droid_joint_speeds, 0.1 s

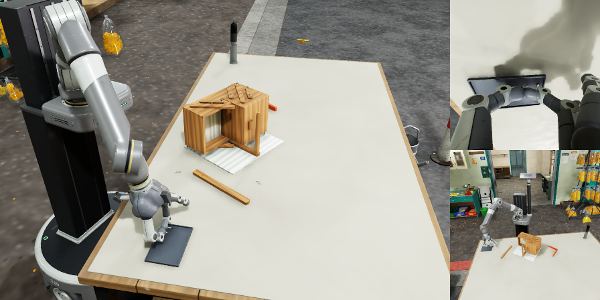R joints 41 44 11 94 -2 46 -156, 608 -276 21, 18 17 -97, -24 96 12, 0, tips 0 -13 158, 30 112 167, 0 8 160, -30 111 167. Torso joints 674. Base. Camera 1168 -934 855, -40 73 -55, 88 48 0

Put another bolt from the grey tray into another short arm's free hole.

[0.01, -0.08, 0.01, 0.01, -0.03, 0.08, 0.00, 1.00, 0.000, 0.000, 0.000, 0.000, 0.000, 0.000, 0.000, 0.000, 0.000, 0.000, 0.000, 0.000, 0.000, 0.000, 0.000, 0.00]
